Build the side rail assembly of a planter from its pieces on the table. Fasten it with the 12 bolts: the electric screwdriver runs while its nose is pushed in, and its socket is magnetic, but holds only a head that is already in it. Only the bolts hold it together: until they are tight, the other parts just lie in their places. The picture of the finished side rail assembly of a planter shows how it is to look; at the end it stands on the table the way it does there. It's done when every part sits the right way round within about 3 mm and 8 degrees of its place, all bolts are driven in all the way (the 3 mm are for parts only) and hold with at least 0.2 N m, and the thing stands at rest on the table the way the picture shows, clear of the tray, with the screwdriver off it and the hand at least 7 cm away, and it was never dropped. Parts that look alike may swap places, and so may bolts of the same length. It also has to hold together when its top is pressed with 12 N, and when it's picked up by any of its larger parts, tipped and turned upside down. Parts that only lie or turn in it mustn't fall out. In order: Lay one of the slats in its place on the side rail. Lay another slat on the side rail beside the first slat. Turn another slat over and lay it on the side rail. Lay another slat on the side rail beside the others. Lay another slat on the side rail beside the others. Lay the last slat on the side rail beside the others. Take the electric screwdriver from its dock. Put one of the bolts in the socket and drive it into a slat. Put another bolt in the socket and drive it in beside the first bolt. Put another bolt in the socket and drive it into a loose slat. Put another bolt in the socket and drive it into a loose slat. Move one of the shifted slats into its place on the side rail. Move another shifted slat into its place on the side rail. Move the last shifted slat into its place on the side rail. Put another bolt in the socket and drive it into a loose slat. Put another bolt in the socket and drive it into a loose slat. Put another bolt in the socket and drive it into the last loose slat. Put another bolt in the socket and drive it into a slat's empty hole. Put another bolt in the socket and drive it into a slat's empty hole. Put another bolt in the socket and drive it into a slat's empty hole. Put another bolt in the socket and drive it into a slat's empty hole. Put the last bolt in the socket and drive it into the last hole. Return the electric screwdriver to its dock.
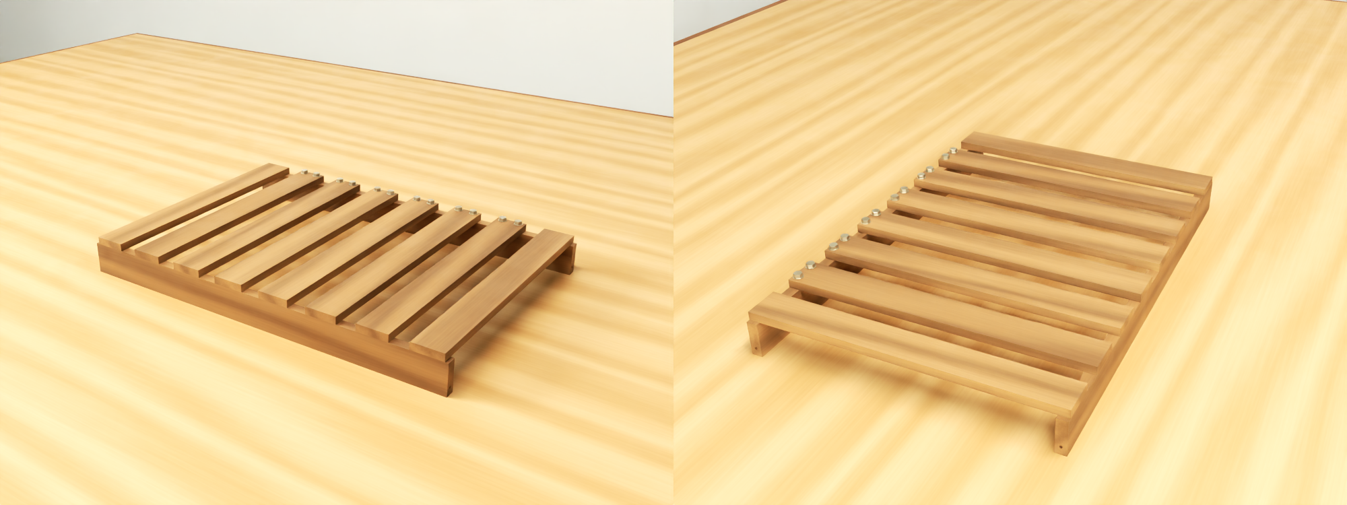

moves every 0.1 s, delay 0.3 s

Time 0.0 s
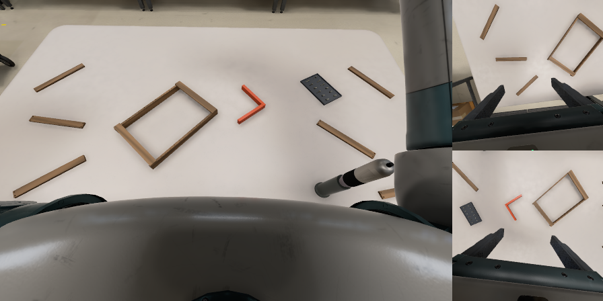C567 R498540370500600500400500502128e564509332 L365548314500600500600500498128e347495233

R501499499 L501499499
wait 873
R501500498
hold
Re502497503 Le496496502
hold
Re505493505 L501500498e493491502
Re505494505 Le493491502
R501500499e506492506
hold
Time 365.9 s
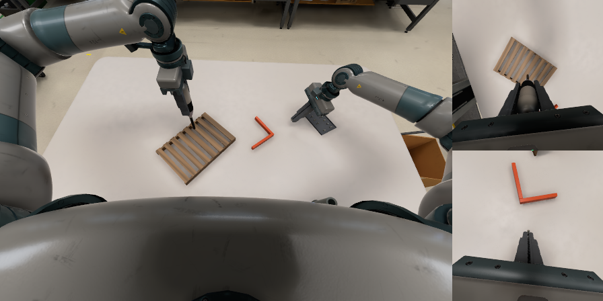C565 R582662368467594502475490596002e649579296 L470609343500600500505500600036e388554333

R428496499499504517500 L441501536
R428496499499504517500 L443503535
R428494499499504516500 L444504534501500500500
R428493500499504516500e473523513 L449507531
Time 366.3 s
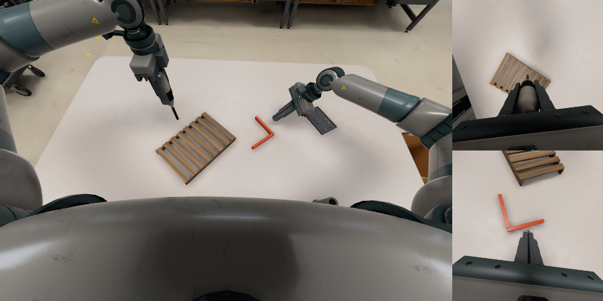C565 R556660368449586502482487598002e643585302 L450609356500600500505500600036e373552321

R428493499499503516500 L456508528
R428494499498503517500 L469507519
R429495499498503517500 L484505511
R430495500498503517500
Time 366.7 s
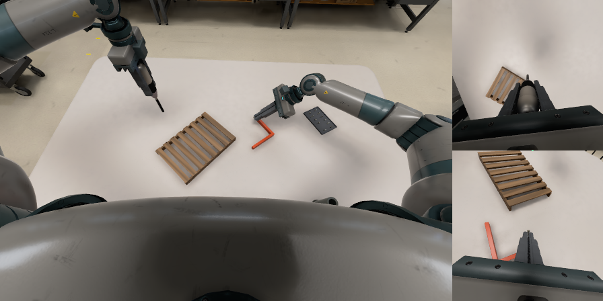C565 R534659368435576503489486598002e635593305 L433612366500600500505500600036e366553314

R430494500498503517500
R430494500498503516500
R429495499498503516500
R428494500498503516500
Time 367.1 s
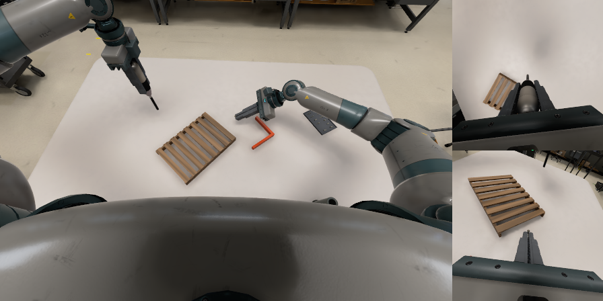C565 R509655363423564504494487599002e622599302 L426611365500600500506500600036e362551309

R428495499498503517500
R428494499497503517500
R429493499497503517500
R431492499497502516500
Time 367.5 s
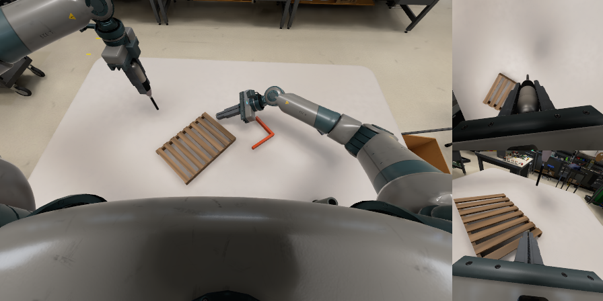C565 R486654363413549504499489599002e607609304 L426611365500600501506499600036e362551309

R433492500497502516500
R434493500497502516500
R434493500497502516500
R433493500497502516500
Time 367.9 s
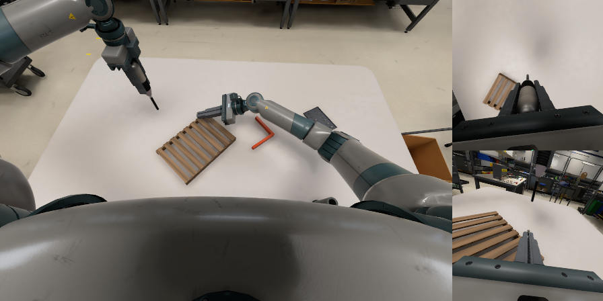C565 R463652363406533505503493600002e590619303 L426611365500600501506499600036e362551309

R434493501498501515500
R438494501498501514500
R446496501498501512500
R461497500498501509500
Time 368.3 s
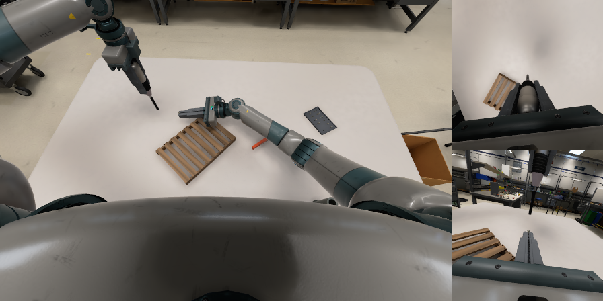C565 R442650364402517505505497600002e568626301 L426611365500600501506499600036e362551309

R478497500
R491498500
hold
R500498499
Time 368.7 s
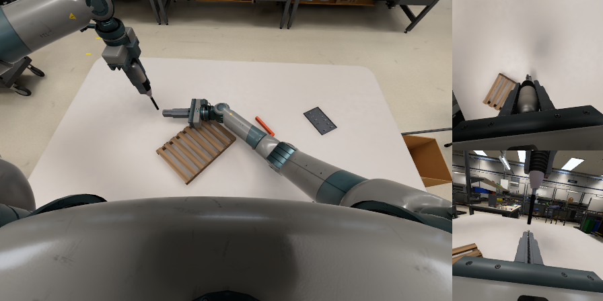C565 R428649364400506505505500600002e551627299 L427611365500600501506500600036e363551309

hold
hold
hold
hold
hold
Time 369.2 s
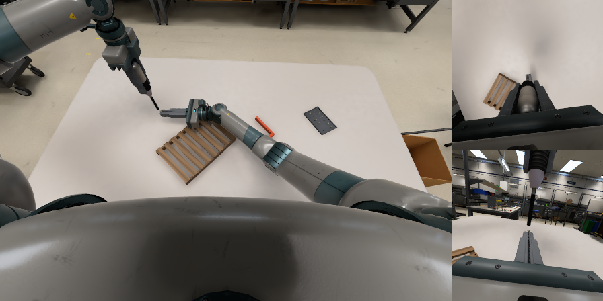C565 R427649364400505506506500600002e550627299 L427611365500600501506499600036e363551309

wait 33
L503500499
L506503500
L506505500
L505505500
R501498499 L502504499
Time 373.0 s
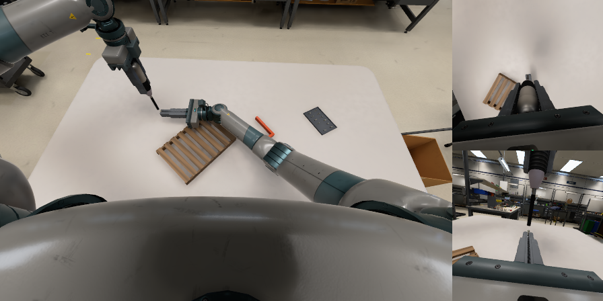C565 R427649364400505506506500600002e550627299 L427612365500600500506500600036e363551309

L501503499
L501504498
L501505499
L501507499
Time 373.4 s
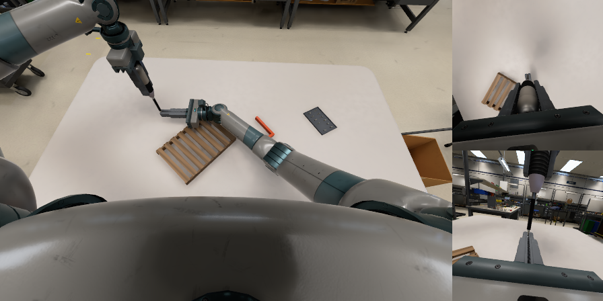C565 R427649364400505506506500600002e550627299 L428614365500600500506500600036e363552310

L501508499
hold
L501504498
hold
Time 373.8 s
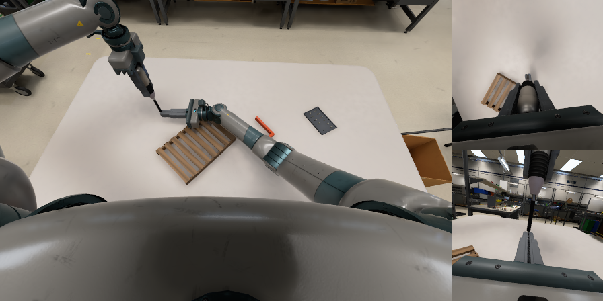C565 R427650365400506506506500600003e550627299 L428616365500600500506500600036e363553310

hold
L501500498
L501499498
L501497499
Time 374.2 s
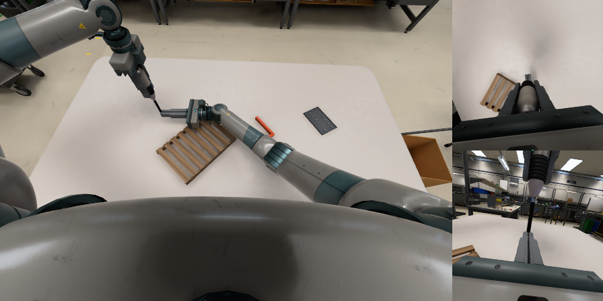C565 R427650364400506506506500600003e550627299 L428616365500600501506500600036e363553309

L501496499
hold
L502498498
hold
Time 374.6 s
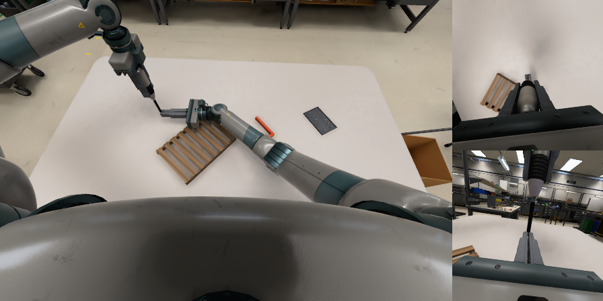C565 R427649364400506506506500600003e550627299 L428616365500600501506499600036e363553309

hold
hold
hold
Le504521500
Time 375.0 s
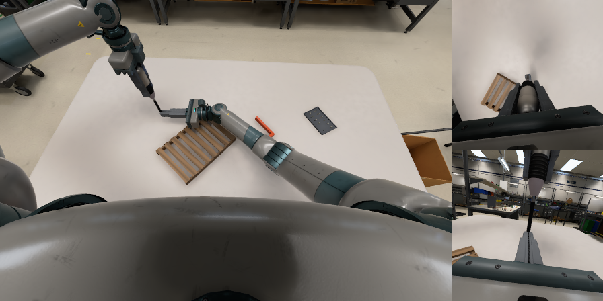C565 R427649364400506506506500600002e550627299 L428615365499600501506499600036e363553309

hold
hold
hold
hold
hold
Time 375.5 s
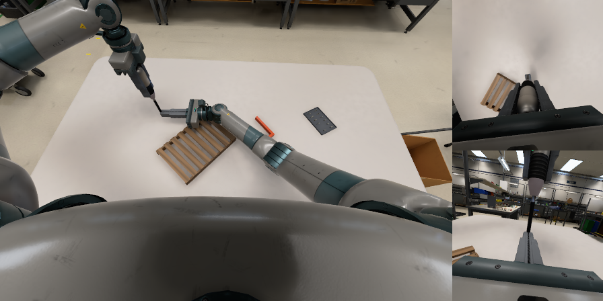C565 R427649364400506506506500600002e550627299 L428616365499600501506499600036e364558309

hold
hold
L501499499
hold
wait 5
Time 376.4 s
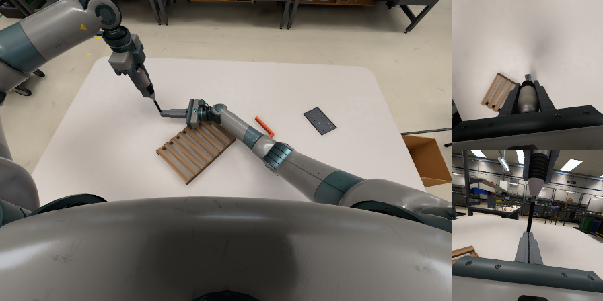C565 R427650364400506506506500600002e550627299 L428616365500600501506499600036e364558309

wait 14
R501498499500500500513
hold
hold
hold
hold
R505498498
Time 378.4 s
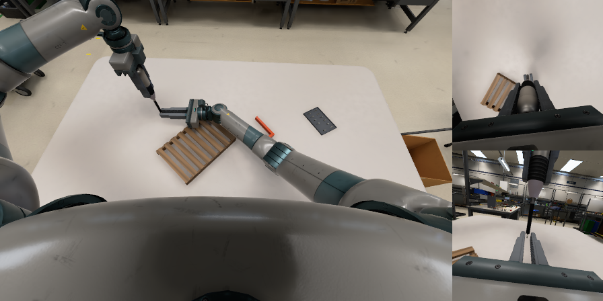C565 R427649365400506506506500600015e550627299 L428616365500600500506500600036e364558309

R510497498
R520496497
R530495496 L502497499
R542496497501500497500 L507497500
R552497497503500493500 L515497501
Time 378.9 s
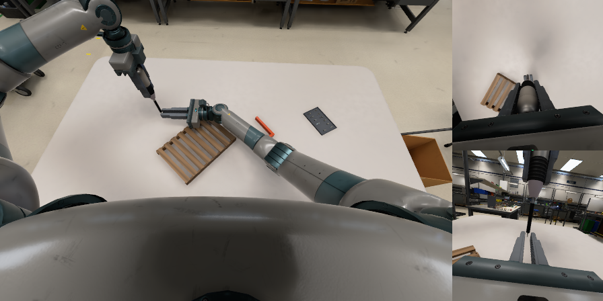C565 R429649364400506506506500600015e552627298 L428616365500600500506500600036e364558309

R561501499504499489500 L530497503
R567505501505499486497 L544498506
R570506502505498484500 L556498507
R571505502506498483497 L562499507
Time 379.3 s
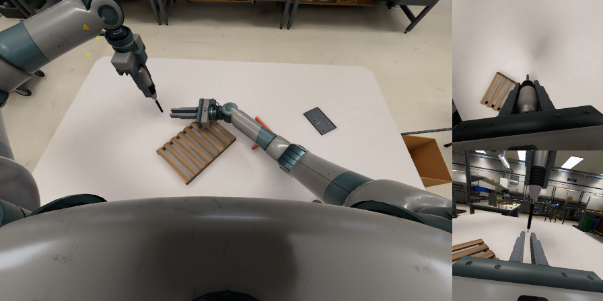C565 R441649364401510506506499600015e563628298 L430616365500600501506500600036e365559310

R570502503506498483500 L564500507
R569502502506497483500 L562503506
R569503502505497483500 L553510506
R569505502505497483500 L542518504
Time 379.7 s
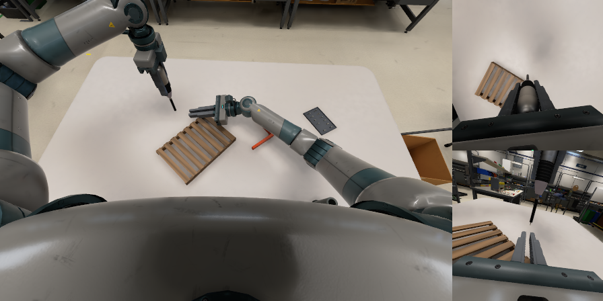C565 R465651365404529506504491600011e590621301 L449617368499600500506500600036e378561322

R569506502505497483500 L527525503
R568506501505496483500 L515527501
R569505501505496483500 L506522500
R570506500504496482500 L503516499
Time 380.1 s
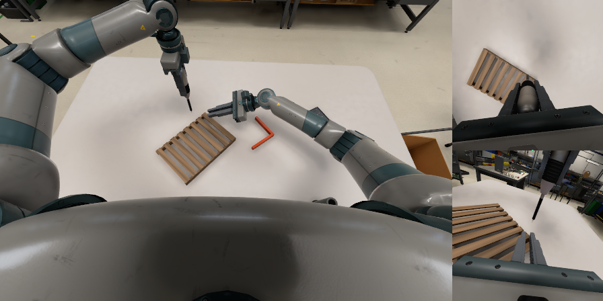C565 R489656371411546505498485599011e609614308 L466625375499600500505500600036e392567333

R572505502504496482500 L502508499
R573505502504495482500e533467499
R572505502504495482500
R570506501503495482500 L500499499
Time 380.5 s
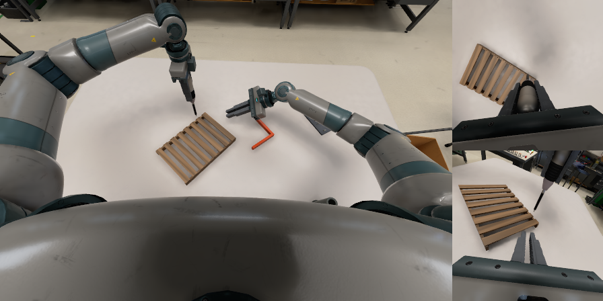C565 R508657371420559505492481598011e620607308 L468631375500600501505499600036e394570333

R570505502503495483500
R572504503503495483500
R573505503503494483500
R574506503503494482500
